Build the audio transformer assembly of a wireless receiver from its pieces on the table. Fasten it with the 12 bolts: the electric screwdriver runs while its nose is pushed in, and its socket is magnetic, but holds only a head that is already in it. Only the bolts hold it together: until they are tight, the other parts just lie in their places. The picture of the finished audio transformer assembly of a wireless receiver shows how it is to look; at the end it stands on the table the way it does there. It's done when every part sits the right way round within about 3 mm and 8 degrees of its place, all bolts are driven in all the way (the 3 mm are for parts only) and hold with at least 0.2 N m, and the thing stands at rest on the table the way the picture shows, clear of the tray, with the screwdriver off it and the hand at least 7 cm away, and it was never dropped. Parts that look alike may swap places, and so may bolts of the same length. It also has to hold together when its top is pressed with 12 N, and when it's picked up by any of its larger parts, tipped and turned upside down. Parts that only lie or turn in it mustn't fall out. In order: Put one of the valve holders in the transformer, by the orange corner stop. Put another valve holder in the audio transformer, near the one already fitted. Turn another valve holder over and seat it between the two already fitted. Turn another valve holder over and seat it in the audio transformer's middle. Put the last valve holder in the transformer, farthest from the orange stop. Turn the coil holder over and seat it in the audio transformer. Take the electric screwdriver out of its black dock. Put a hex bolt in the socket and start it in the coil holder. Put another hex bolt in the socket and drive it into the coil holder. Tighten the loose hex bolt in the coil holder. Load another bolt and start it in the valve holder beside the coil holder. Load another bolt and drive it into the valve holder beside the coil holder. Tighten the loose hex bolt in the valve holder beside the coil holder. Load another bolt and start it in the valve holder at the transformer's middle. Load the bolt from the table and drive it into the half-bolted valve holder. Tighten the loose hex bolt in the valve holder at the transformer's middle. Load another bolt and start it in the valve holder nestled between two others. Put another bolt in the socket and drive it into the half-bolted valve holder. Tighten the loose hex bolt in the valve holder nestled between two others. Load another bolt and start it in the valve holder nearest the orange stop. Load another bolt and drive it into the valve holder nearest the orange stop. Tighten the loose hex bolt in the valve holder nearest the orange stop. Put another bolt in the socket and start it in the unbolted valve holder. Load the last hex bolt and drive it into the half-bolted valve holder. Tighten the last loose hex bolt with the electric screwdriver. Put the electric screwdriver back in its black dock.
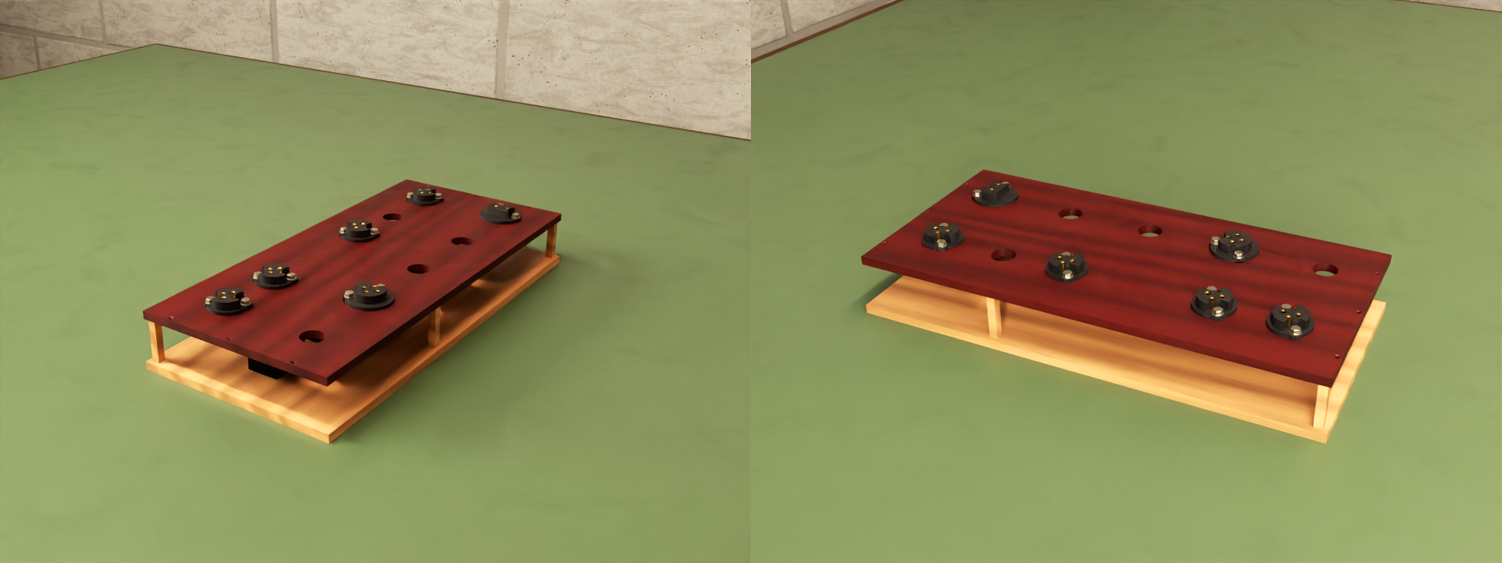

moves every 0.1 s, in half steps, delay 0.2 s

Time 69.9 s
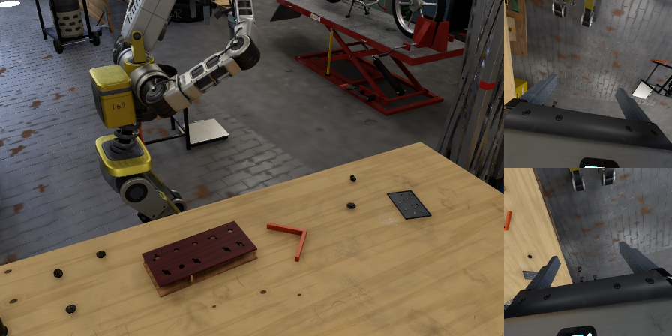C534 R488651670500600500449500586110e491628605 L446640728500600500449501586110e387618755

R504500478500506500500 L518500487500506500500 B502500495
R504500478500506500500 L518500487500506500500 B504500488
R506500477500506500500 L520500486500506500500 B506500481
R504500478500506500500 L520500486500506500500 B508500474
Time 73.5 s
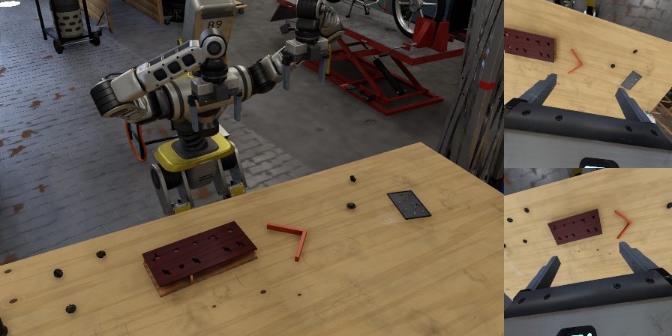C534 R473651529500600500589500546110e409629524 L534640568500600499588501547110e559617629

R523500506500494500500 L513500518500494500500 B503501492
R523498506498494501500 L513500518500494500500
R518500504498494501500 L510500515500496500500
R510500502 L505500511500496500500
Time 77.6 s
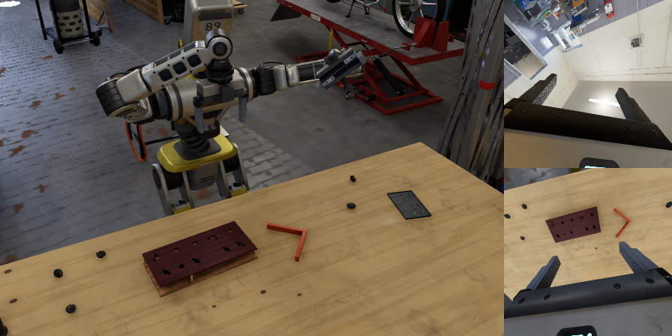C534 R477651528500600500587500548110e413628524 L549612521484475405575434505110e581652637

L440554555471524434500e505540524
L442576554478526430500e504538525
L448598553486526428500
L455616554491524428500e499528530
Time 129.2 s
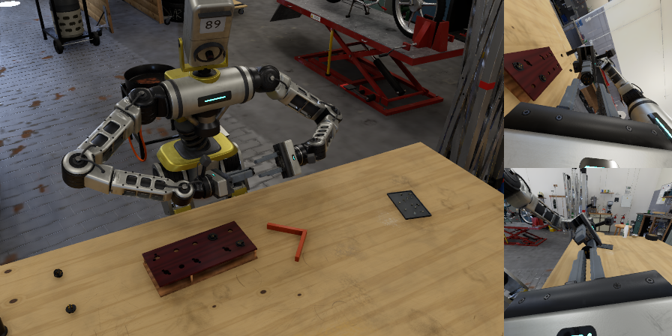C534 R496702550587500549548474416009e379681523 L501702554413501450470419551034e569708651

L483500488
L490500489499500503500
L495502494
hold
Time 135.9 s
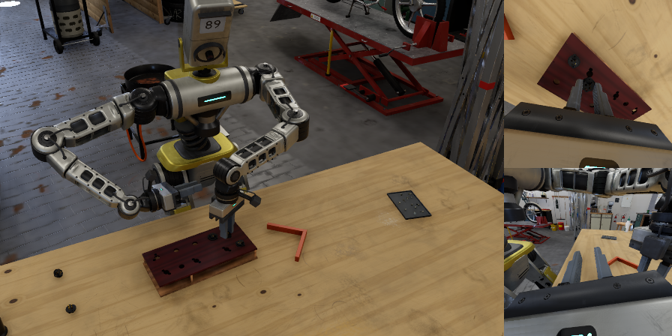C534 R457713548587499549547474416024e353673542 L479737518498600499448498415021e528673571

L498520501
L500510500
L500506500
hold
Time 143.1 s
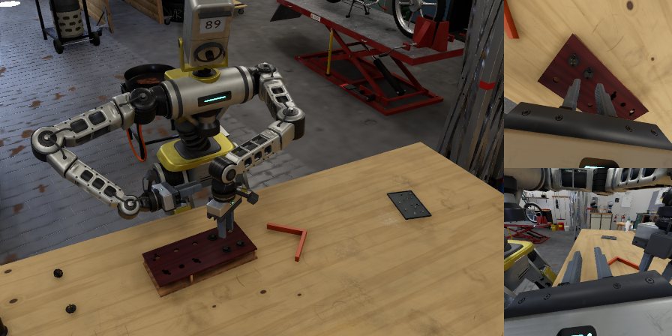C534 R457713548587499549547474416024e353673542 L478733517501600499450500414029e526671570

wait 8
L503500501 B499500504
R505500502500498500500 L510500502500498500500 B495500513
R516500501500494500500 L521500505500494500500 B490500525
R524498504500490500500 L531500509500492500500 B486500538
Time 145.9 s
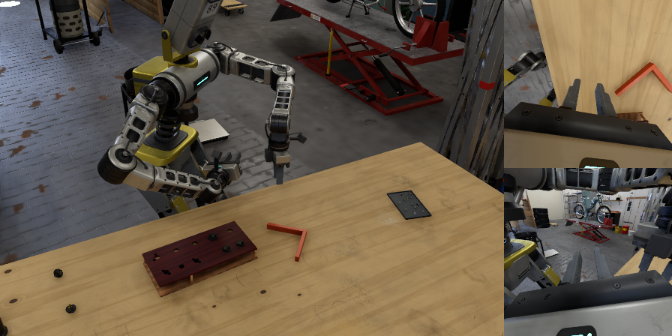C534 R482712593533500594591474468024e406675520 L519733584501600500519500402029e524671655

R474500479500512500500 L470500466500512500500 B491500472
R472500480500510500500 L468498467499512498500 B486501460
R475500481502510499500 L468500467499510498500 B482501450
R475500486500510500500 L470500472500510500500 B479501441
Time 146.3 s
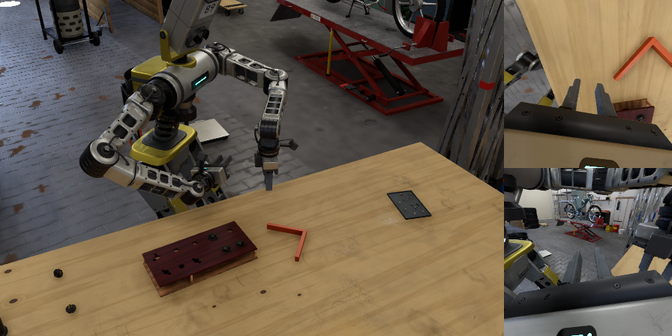C534 R473713587544500590586474457024e391672523 L508733574501600501507501400029e517671645

R476500488500510500500 L470500477500510500500 B477501434
R479500490500508500500 L475498481499508498500 B475502428
R484500495500506500500 L480500488499506498500 B474502425
R489498496500504500500 L485500492 B473502424
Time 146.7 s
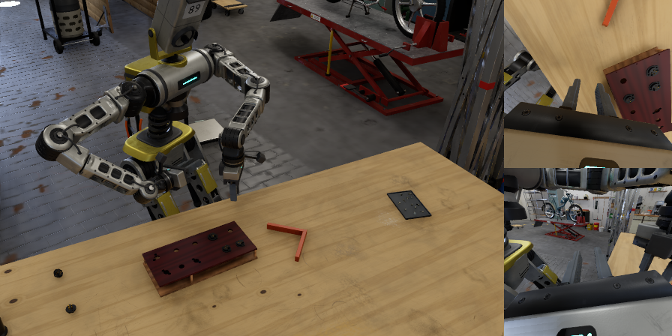C534 R448713582565500576573474437024e356668539 L479733560501600500481501402029e499671628

R495500498 L491500496500502500500 B474502425
B475502427
R504500500 L505500502 B477501432
R509500500500496500500 L513500503498496501500 B479501440
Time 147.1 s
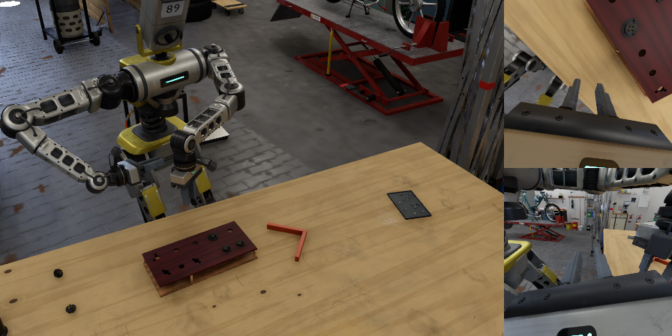C534 R420712584583500556554474420024e321666567 L443733555502600500457501410029e478671617

R516500501500494500500 L520500504498494501500 B482501449
R522500500500494500500 L530500505500492500500 B486501458
R524500499500492500500 L534500505500492500500 B490500469
R526500498500490500500 L538500504501492502500 B494500482
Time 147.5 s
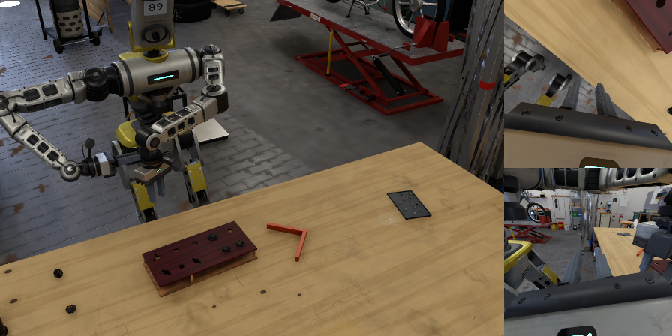C534 R401713591591500542540474412024e300667591 L420733558502600499442500418029e466671613

R529500499500490500500 L542500503501490502500 B498500493
R526500498500492500500 L538500504500490500500 B503500492
L517502503 B507500481
R491500500500502500500 L487502500502504499500 B511500467
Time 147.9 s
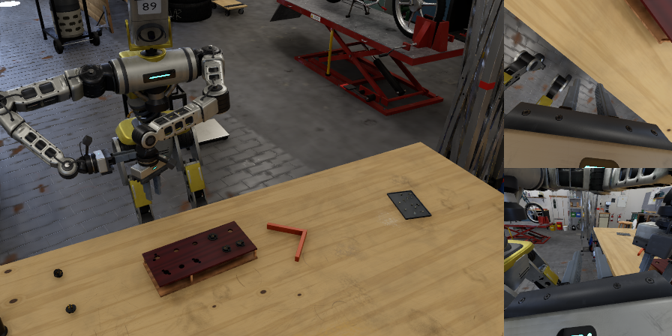C534 R400712594591500542541474412024e297671595 L419733561501600499443500418029e469671613

R477500503500508500500 L467500496502508499500 B514499456
R472500503500510500500 L461500497500510500500 B518499446
R475502504500510500500 L464500500500510500500 B521499437
R480500505500508500500 L470500502500508500500 B523499431
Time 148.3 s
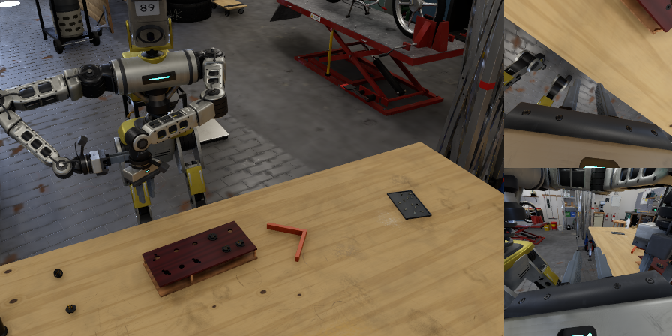C534 R395712591594500533532474409024e292670602 L410733556502600499435501424029e464671603

R483500506500506500500 L472500503500508500500 B524498427
R487500504500506500500 L478500505 B525498424
R491500504 L486500503500504500500 B526498423
B525498425
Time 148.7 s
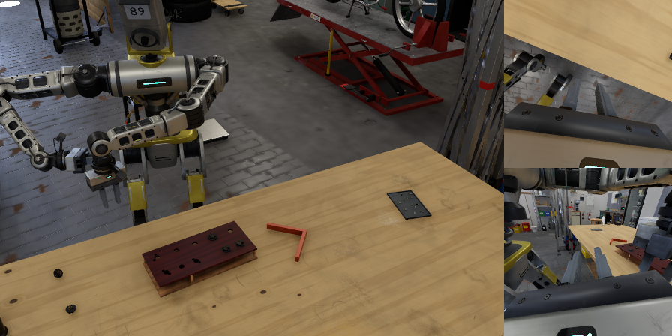C534 R378712587600500507507474404024e282667622 L383733550501600499417501444029e446671584

R500500500 L502500499 B523498429
R503500496500498500500 L506500499498498501500 B521499435
R508500494500496500500 L513500494498496501500 B519499443
R513500489500494500500 L521500487500494500500 B516499452
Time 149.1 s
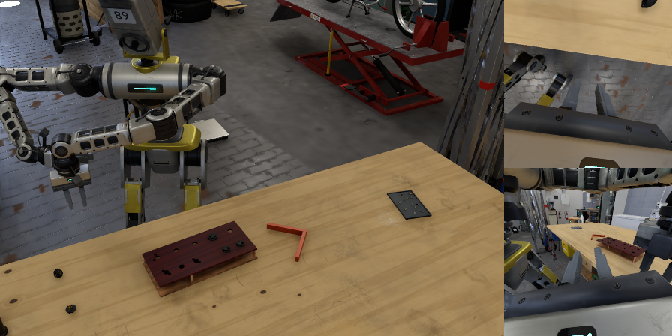C534 R362712586598500483483474405024e278666642 L358733548501600499406501466029e427671568

R513500487500492500500 L524500486500492500500 B513500463
R517500485500492500500 L527500482500490500500 B509500474
R522500482500490500500 L532500479500490500500 B504500487
R521500480500490500500 L536500478500490500500 B502500500
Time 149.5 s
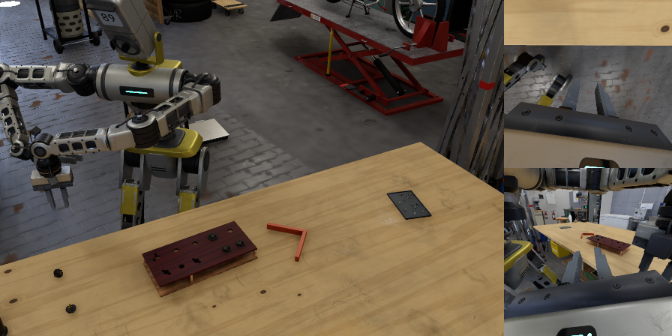C534 R354713584596500472473474407024e277668651 L347733547501600498403501476029e418671556

R522500482500488500500 L538498477500488500500 B504500513
R523500479500488500500 L539500476500488500500 B509500525
R523500479500490500500 L540502478500488500500 B514500537
R524500481500490500500 L539500480502490499500 B518501547
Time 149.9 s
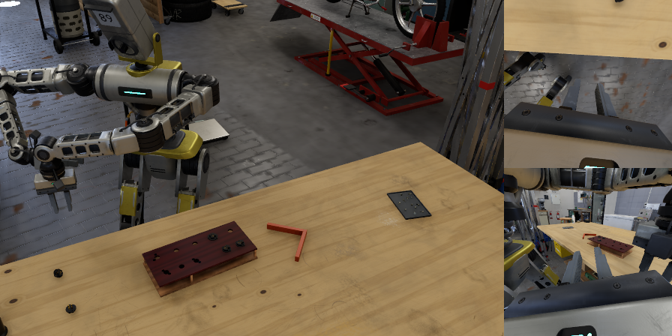C534 R358712579598500479480474406024e276673643 L353733541501600498405500469029e424671550

R524500486500490500500e503510461 L537500484502490499500 B521501556
R522500487500490500500 L532500488500490500500 B524502564
R519498488500492500500 L530500492500492500500 B526502571
R517500494501494502500 L524498495501494502500 B528502575
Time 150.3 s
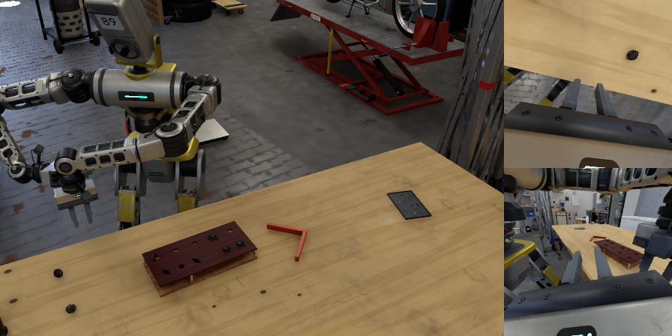C534 R371713562600499501500474404024e277676610 L374733524502600499414501449029e443671543

R512500496501496502500 L517502498500496500500 B528502576
R505500497500498500500 L511502499 B528502576
L504500500500498500500 B527502574
R498500501 L498500501500500500500 B526501570
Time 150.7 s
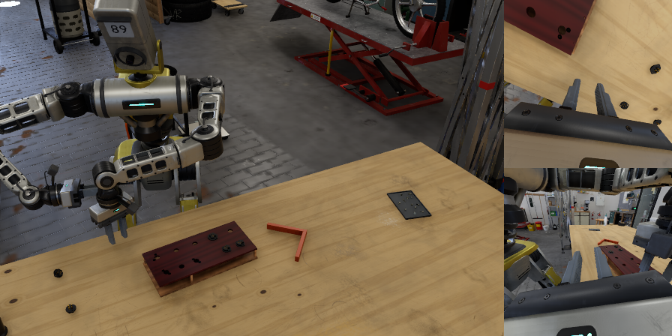C534 R392712543596500528527474407024e288677565 L405733508501600499431500428029e468671541

R494500501500502500500 L491500500500502500500 B523501563
R487500502500504500500 L484500499500504500500 B520501555
R486500503500506500500 L477498498500506500500 B517501546
R482500500500508500500 L473498496500508500500 B513501536
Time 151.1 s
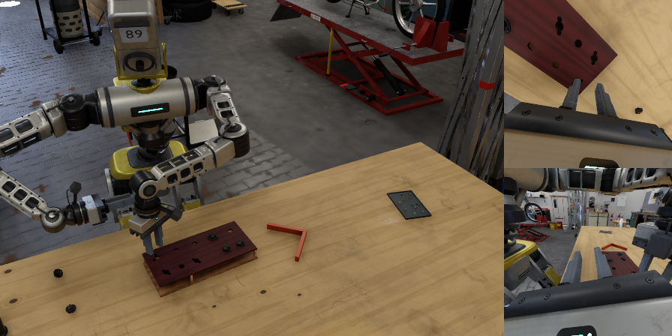C534 R411712530588500547546474415024e305677530 L431733499502600499448500415029e486671545

R478500500500510500500 L468500494500510500500 B509500524
R473498500500510500500 L462500492500510500500 B504500511
R470500499500510500500 L460500491500510500500
R473500500500508500500 L465500493500508500500
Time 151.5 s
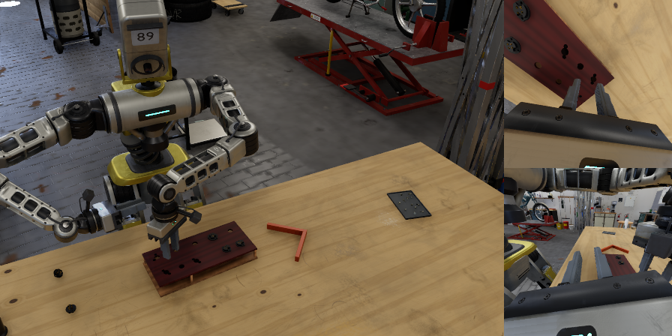C534 R419712526585500552551474418024e313676518 L441733495501600499452500412029e490671547

R485500501500506500500 L478500496500506500500
R493500499 L489500496
hold
hold
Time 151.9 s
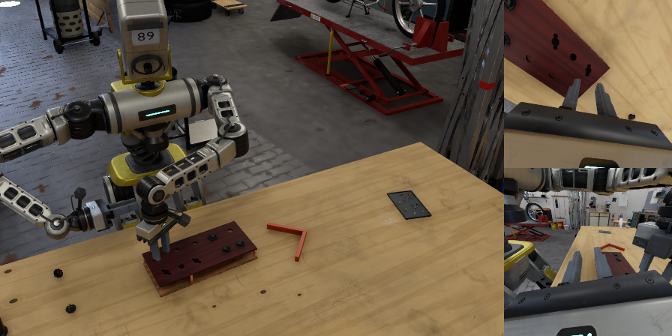C534 R414712525588500548546474415024e309673522 L435733494501600500448500415029e484671545

hold
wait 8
R500500500500500500503
R498502496499500503500
R495506489498500510495
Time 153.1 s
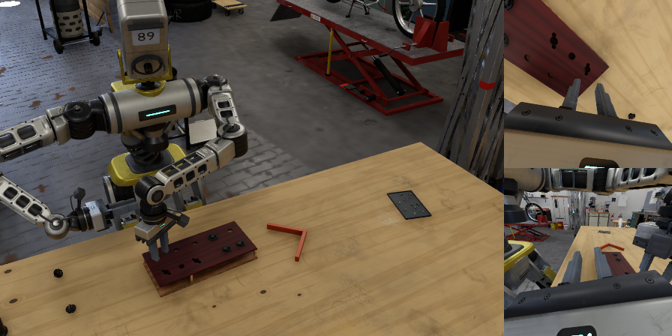C534 R414712525588500547545474415024e309673522 L434733493501600500447500415029e483671545

R487512479496500518500
R480518470494500528500
R474526457492502538500
R469534446490504547500
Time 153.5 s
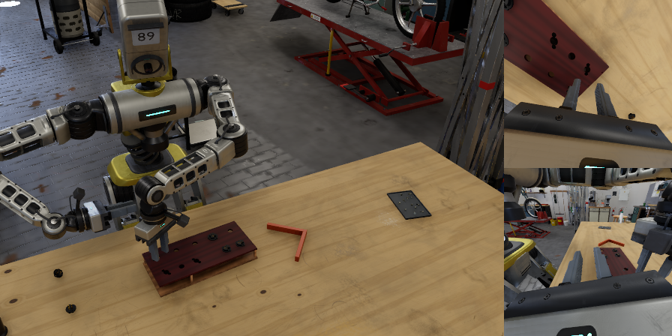C534 R412714523588507547547476415022e308672523 L434733493501600500447500415029e483671545

R463536440490506552500
R456536435488508553500
R452534435487508554500
R452532432487508554500
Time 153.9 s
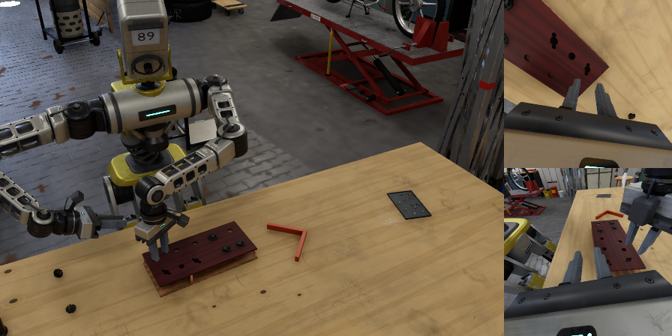C534 R405720512582538543551487415022e306670526 L434733493501600500447500415029e483671545

R454532431487510554500
R453534429484512553500
R452532430482514554500
R452530430481514552500
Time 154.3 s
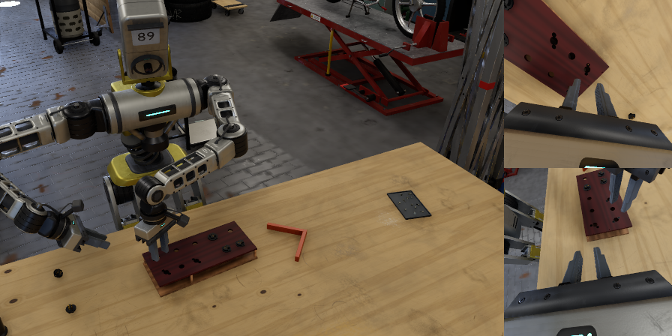C534 R395728497562571533549498413022e308669524 L434733493501600500447500415029e483671545

R452530432480514550500
R454530431480514550500
R457534437480514546500e532496466
R464538446481512538500
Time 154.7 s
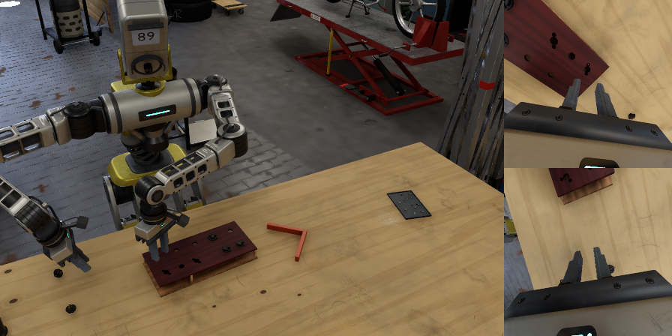C534 R385734482532593517539503408022e312669518 L434733493501600500447500415029e483671545

R471544461486508530500
R478552473492506520500
R487550482495504512500
R495544494
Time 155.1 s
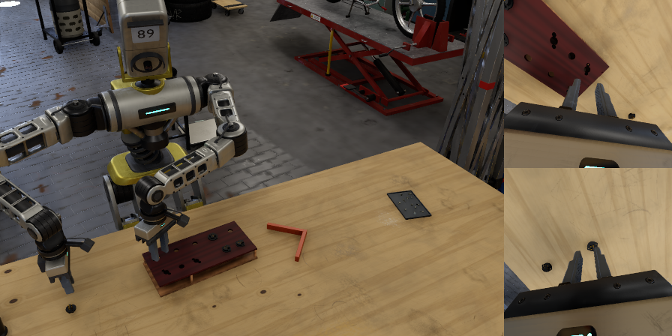C534 R377742470505600503530501404022e319670511 L434733493501600500447500415029e483671545

R500534500
R498524501
R498514501
R501506502
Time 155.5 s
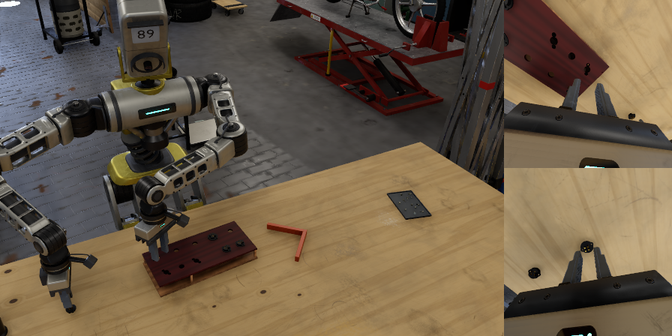C534 R375752468500600500528500404022e321673509 L434733493501600500447500415029e483671545

hold
hold
hold
hold
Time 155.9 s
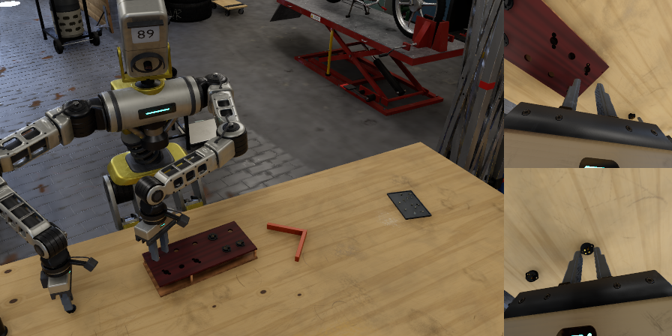C534 R375754468500600500528500404022e322673509 L434733493501600500447500415029e483671545

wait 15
R500502500
R501506502
R501512502
R501516502
R499516503
R499512503
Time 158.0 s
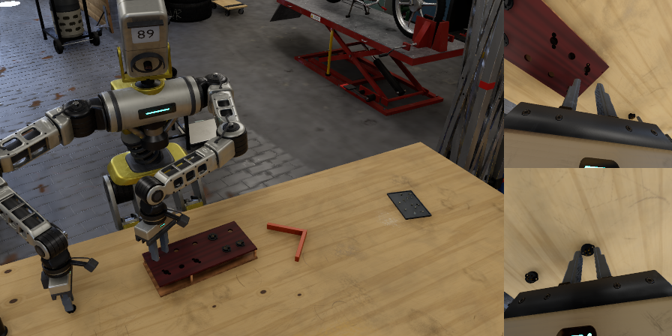C534 R375755468500600500528500404022e322673509 L434733493501600500447500415029e483671545

hold
hold
hold
hold
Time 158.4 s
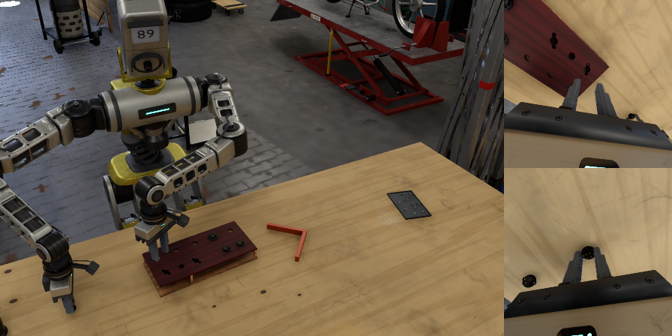C534 R375757469500600500528500404022e322674509 L434733493501600500447500415029e483671545

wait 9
R500500500500500500485
hold
hold
hold
L500500500500500500505
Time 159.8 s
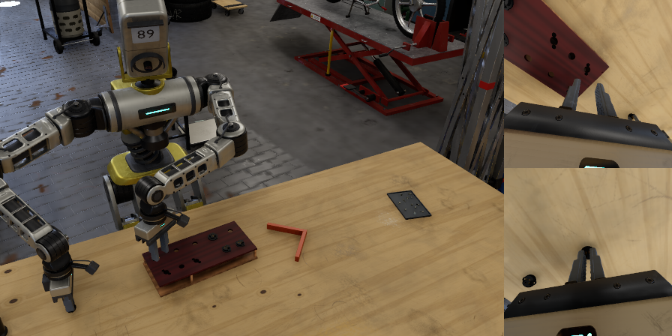C534 R375757469500600500528500404009e322674509 L434733493501600500447500415029e483671545

R500496500500500500497 L502498504497502504500
R499490498 L506494508496502509500
R499478498 L513488516491504518500
R498464501 L517484525487508527500
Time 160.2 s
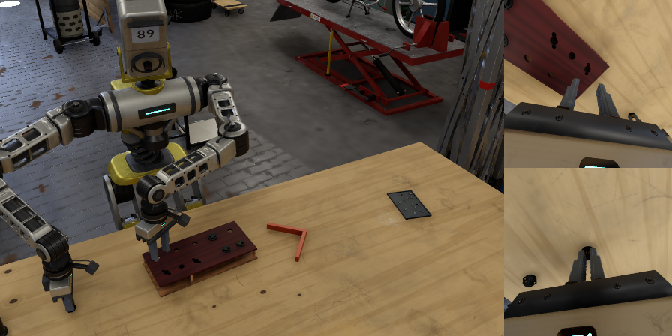C534 R375757469500600500528500404009e322674509 L434733494500600498446498416034e484671546

R504448507501500497500 L525478532480510537500
R513438513503502492500 L531472540475512544500
R528434524506504486500 L534468546471512546500
R543436532512504480500 L535466547471512546500
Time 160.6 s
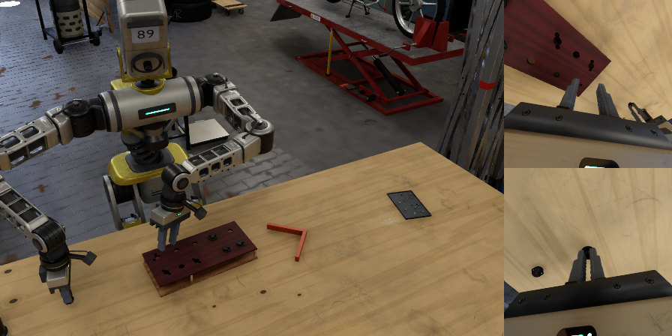C534 R375748469502600501528500404009e320672510 L439729500477596487445476420034e502672552

R563444545517506471500 L535464547471512546500
R577454555522508464500 L538464548469512545500
R583460563525510461500 L538462548467510546500
R587464566526510458500 L536462549467510546500
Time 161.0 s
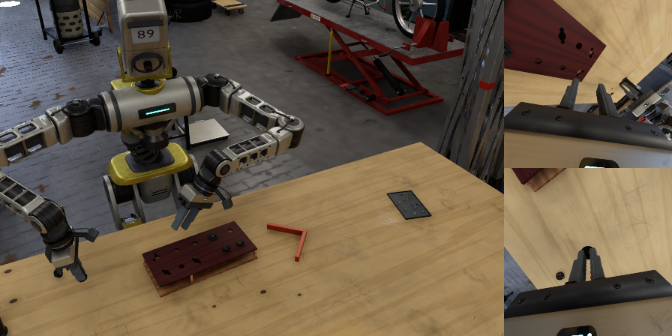C534 R386735478520598510524505403009e317669513 L446721510445578470452441435034e526681574

R588462563526508458500 L537460551466508544500
R586460560529508459500 L539458550466508544500
R585458562529508459500e503502496 L539458547466506544500
R585460567529508459500 L539458546465504542500
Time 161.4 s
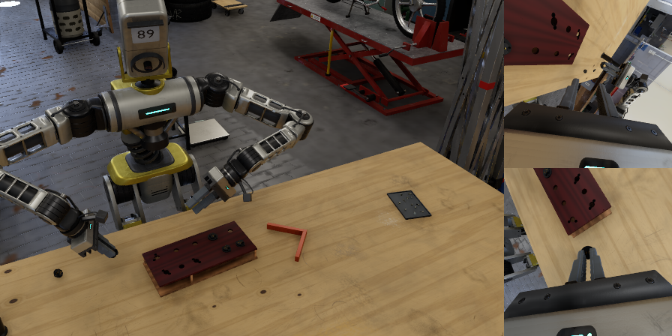C534 R405726492549584525521517404009e316670514 L454712521422546458473414456034e536689602

R585458562529506459500 L529462535470504538500
R585458558531506460500 L513468522475504530500
R584458556531506460500 L497478508482502522500
R582456560529506461500 L487486500489500514500
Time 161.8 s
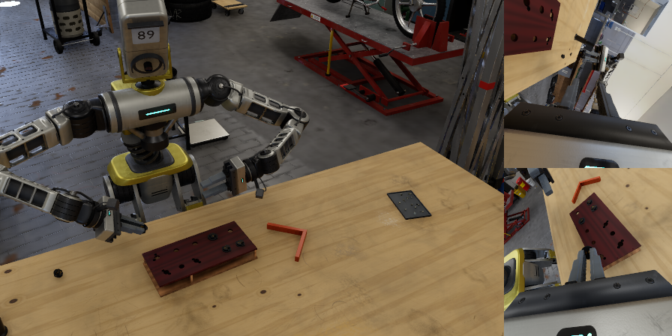C534 R423717505572558538523531408009e318672512 L462704530412512454498402479034e535697622

R579456559529504461500 L482494496495500507500
R573456553529502461500 L483498493
R563462545528502466500 L488500495
R550472537522502473500 L495500498
